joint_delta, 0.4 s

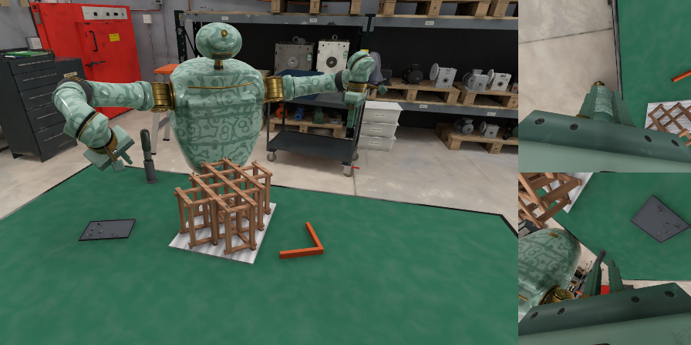R joints 129 54 -119 75 -116 158 105, 453 -375 243, -59 24 -77, 32 -81 -49, 13. L joints 122 76 -86 106 158 -143 123, 440 419 274, 0 0 -100, 56 -83 0, 26. Torso joints 223. Base. Camera 1312 -309 628, -82 33 -47, 37 93 2

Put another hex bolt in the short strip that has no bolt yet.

R486494451405454508547500
